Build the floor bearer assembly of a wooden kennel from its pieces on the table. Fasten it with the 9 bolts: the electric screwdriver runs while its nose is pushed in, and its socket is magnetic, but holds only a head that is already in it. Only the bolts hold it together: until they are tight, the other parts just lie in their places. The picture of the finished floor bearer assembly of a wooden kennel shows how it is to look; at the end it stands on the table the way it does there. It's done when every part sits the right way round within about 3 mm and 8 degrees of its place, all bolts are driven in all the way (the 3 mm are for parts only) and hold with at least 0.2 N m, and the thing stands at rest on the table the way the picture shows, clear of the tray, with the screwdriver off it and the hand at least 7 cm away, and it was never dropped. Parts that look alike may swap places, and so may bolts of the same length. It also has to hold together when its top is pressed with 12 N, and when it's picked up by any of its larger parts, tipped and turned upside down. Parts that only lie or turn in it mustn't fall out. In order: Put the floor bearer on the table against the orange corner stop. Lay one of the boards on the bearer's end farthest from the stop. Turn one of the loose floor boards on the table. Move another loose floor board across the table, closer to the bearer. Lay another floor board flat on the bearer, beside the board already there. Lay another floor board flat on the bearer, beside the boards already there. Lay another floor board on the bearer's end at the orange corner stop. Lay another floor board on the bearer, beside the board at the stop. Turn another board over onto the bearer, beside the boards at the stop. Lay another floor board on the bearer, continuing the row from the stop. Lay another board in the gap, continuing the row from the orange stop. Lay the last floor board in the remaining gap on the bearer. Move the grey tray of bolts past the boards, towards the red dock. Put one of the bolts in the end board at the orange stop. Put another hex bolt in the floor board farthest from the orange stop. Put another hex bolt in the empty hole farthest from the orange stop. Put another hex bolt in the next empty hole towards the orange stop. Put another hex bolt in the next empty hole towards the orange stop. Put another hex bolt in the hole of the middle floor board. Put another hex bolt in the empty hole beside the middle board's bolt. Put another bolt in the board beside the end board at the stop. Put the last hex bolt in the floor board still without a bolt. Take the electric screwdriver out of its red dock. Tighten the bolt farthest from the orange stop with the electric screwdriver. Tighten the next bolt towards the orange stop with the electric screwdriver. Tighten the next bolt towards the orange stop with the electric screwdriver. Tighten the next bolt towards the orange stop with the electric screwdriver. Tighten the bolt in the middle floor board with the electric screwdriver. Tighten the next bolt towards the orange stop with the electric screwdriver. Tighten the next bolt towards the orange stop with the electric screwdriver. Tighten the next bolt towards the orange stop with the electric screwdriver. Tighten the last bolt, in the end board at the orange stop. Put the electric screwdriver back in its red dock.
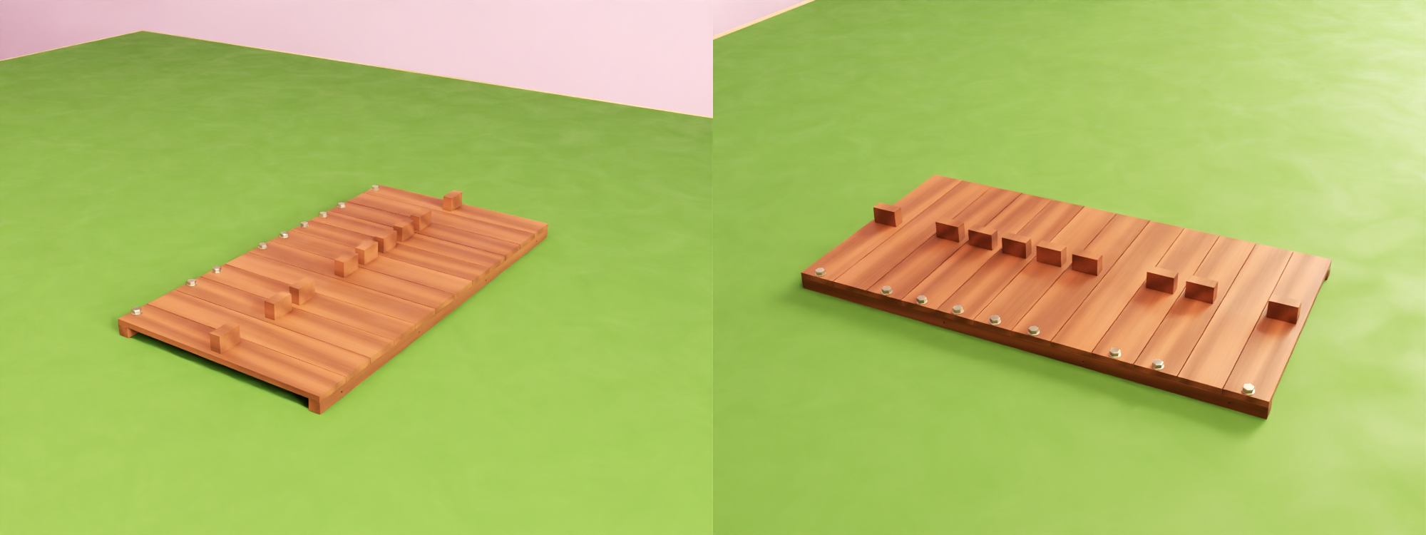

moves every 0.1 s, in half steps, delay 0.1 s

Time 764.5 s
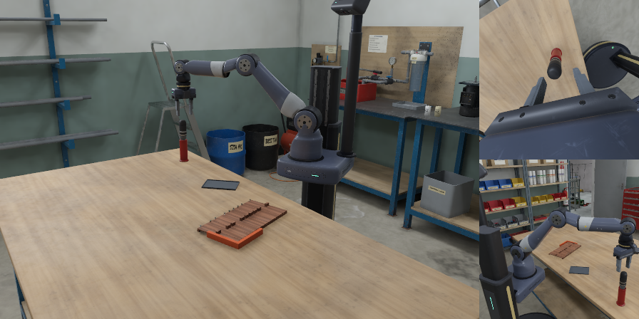C517 R431608770500600500587500549056e510543739

R493542492500500500500
R494548496
R496548498
R500546498
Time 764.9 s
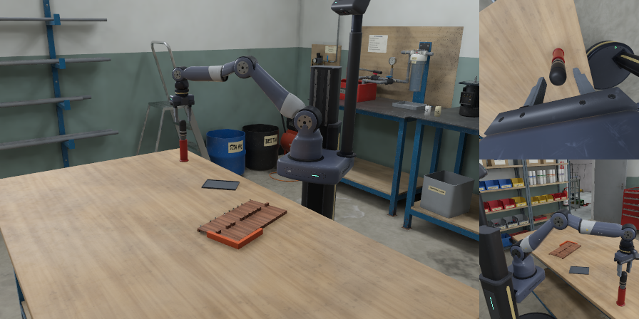C517 R429618769500600500587500549056e507546739

R504544498
R504538498
R504530498
R502522498
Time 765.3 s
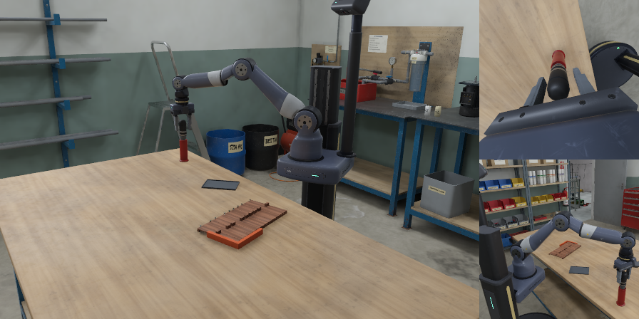C517 R430627768500600500587500549056e506548740

R502518498
R502510498
R502504498
R502500498
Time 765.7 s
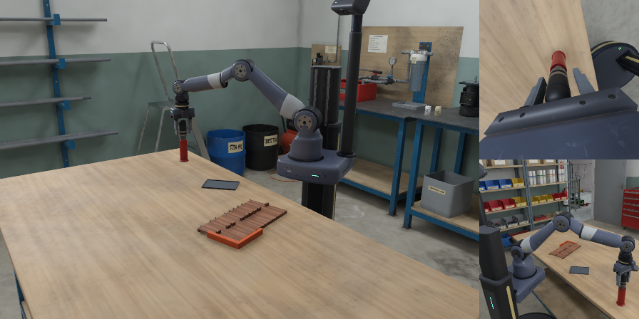C517 R430631768500600500587500549056e506548740

R502500498500500500460
R502498500500500500460
R502498500500500500460
R502498500500500500460
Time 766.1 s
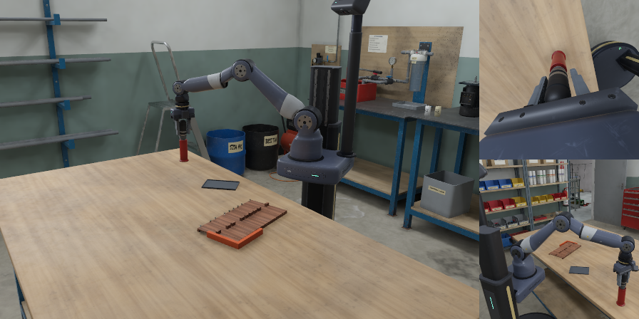C517 R430631768500600500587500549037e506549740

hold
hold
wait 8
R504496500
R504482500
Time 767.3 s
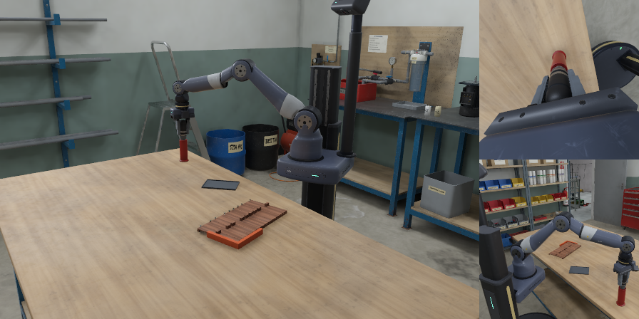C517 R429631768500600500587500549036e506548740

R506462500
R506436498
R504418498
R502404500
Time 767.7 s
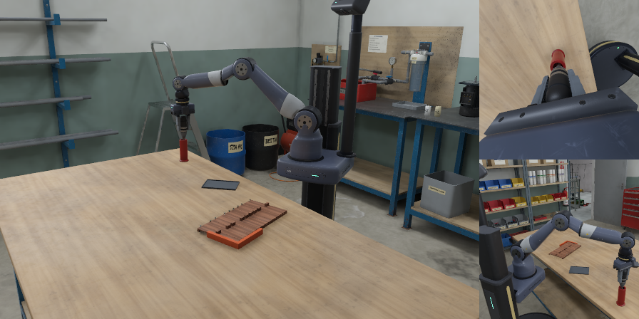C517 R430622768500600500587500549036e508545739

R502394498500498500500
R503398490500488500500
R510412475500476500500
R529442448500464500500
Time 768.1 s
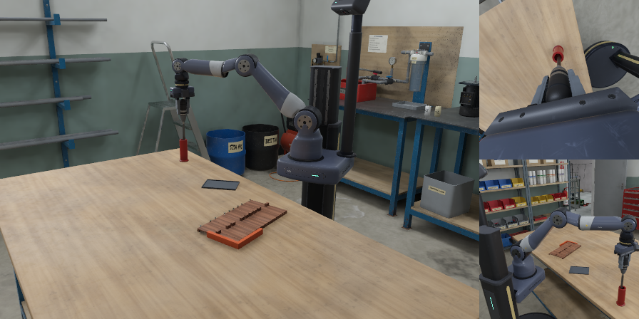C517 R431600767500600500584500555036e511541737

R545472423500456500500
R554494410500450500500
R556506410500446500500
R555512414500442500500
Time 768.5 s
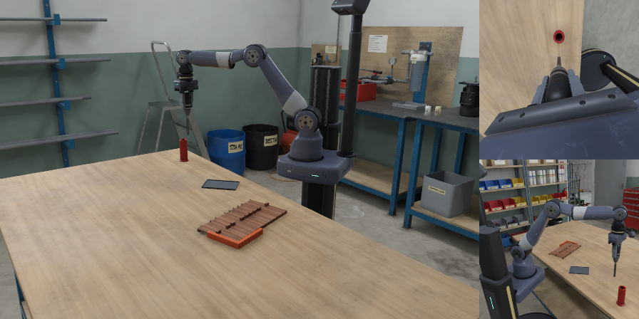C517 R440596750500600500560500580036e523527727

R553512416500440500500
R555508414500438498500
R555506414500438498500
R553506414498438498500
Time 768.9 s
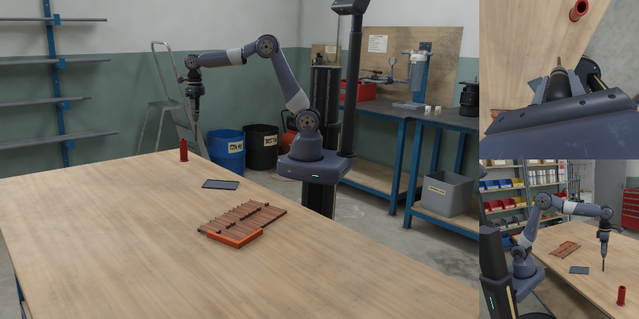C517 R452599731500600501517499598036e535519718

R550506413498434500500
R550506413500434500500
R554508408500432500500
R554508410498432500500
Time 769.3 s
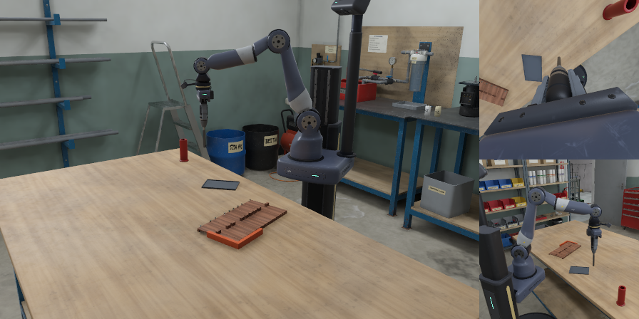C517 R463601712500600500467500595036e544515712

R552510412498432498500
R552512412500432498500
R552514410500430500500
R552512410500432500500
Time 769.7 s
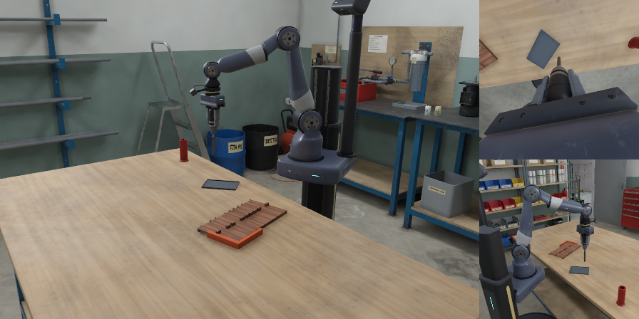C517 R475604692500600500424500565036e552513707

R552512410498432500500
R552512412498434498500
R555510414500434498500
R555508414500436500500
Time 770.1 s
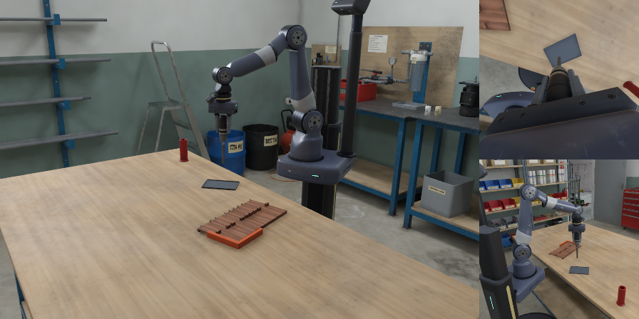C517 R486607673501600500402501518036e556512703

R554506410498436500500
R552506410498438498500
R548508413500440498500
R547512417500442500500
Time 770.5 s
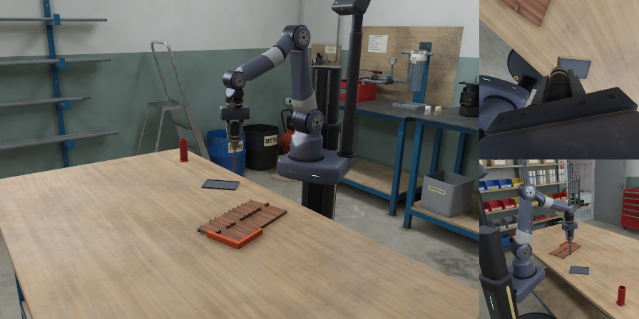C517 R498609653501600500405501470036e557512698

R547516421498446500500
R551522421498448498500
R549530421498452498500
R536542438498460500500
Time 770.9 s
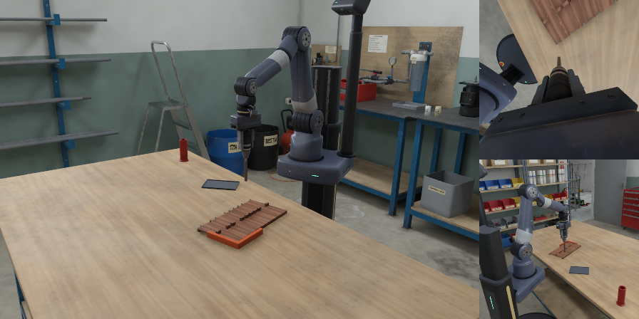C517 R509614635501600501425501434036e557514689

R523550458500468500500
R509544483500484500500
R500534496
R498514502498500500500
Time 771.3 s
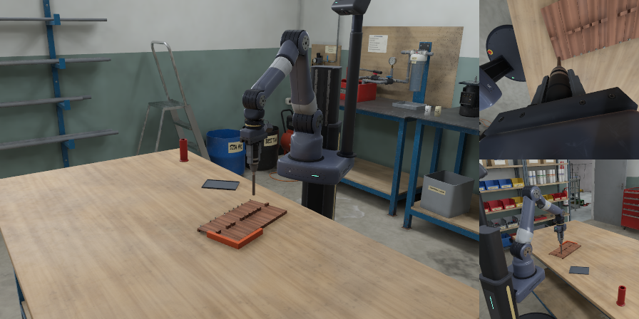C517 R513624628501600501439501420036e554517682

hold
hold
R500498502
hold
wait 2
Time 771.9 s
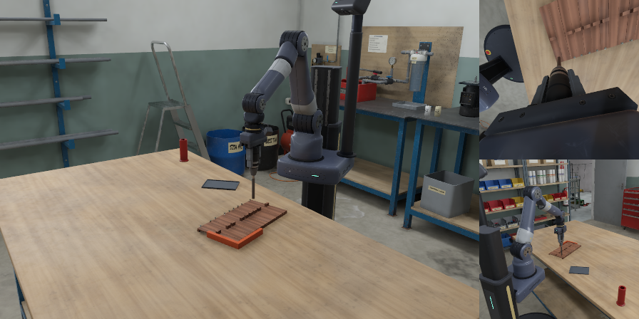C517 R513626628501600500439500421036e554517682

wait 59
R496496506
R493496510
R493500512
R493502512500498502500
R495502510
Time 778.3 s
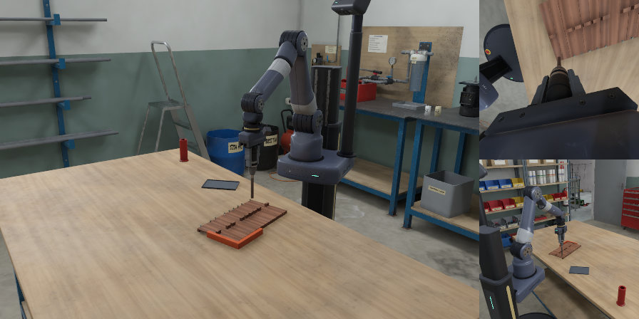C517 R512626629501600500439500420036e553517683

R494502506
R496502504
R498500502
hold
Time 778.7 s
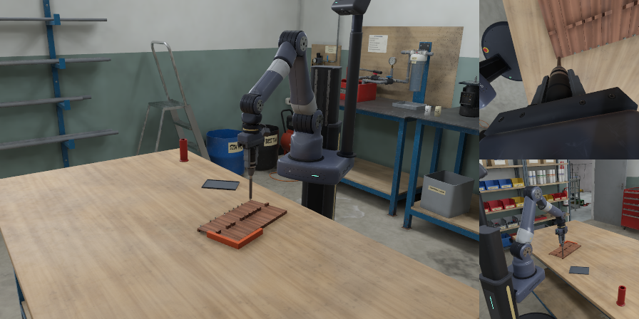C517 R511627631500600500440500420036e553517683

R500498500
R500500500
hold
R500500502
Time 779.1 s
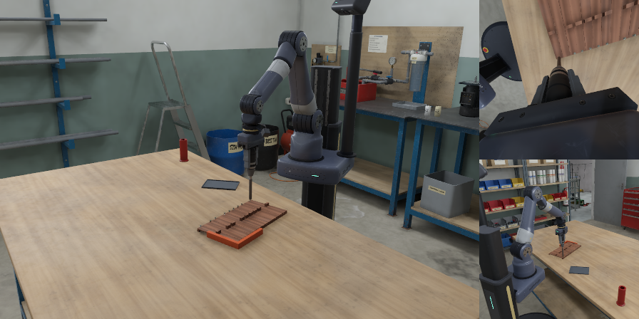C517 R511628630500600500440500420036e552517683

R500500502
R500500500
hold
R500502500
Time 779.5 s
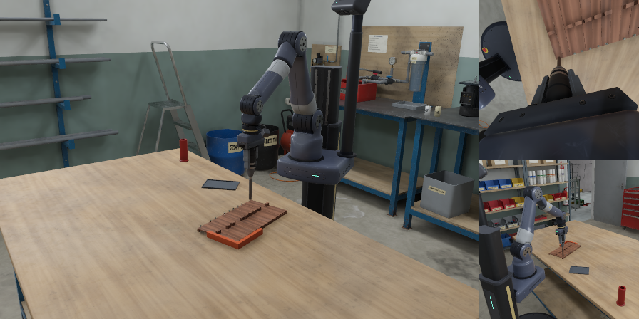C517 R511628630500600500440500420036e552518683

hold
R500506500
R500508500
R500508502
